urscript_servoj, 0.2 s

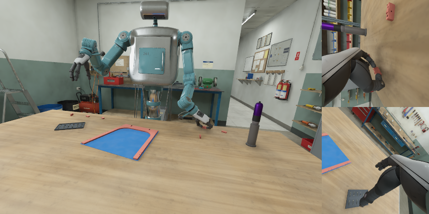R joints 21 31 -7 113 26 -88 17, 483 -307 296, 0 0 -100, 100 0 0, 96, tips 15 -12 123, 21 106 124, 4 106 125. L joints 8 12 -13 65 -34 -89 67, 300 415 10, -51 28 -81, -46 -89 -2, 13, tips 19 -27 107, 19 -65 108, 6 -45 63. Torso joints 453. Base. Camera 1230 280 353, -96 -17 -24, -18 98 4
servoj([0.3618, 0.5405, -0.1211, 1.9723, 0.4619, -1.5441, 0.3003]) # right
rq_move(0) # right
set_thumb([0.015, -0.012, 0.123]) # right
set_index([0.021, 0.106, 0.124]) # right
set_middle([0.004, 0.106, 0.125]) # right
servoj([0.1442, 0.2019, -0.2201, 1.1313, -0.5965, -1.5479, 1.1734]) # left
rq_move(220) # left
set_thumb([0.019, -0.027, 0.107]) # left
set_index([0.019, -0.065, 0.108]) # left
set_middle([0.006, -0.045, 0.063]) # left
set_torso([0.453])
set_base([0.000, 0.000, 0.0000])

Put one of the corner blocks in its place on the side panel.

servoj([0.1821, 0.1907, -0.2296, 1.0647, -0.6049, -1.5619, 1.1572]) # left
rq_move(255) # left
set_thumb([0.020, -0.042, 0.100]) # left
set_index([0.020, -0.051, 0.101]) # left
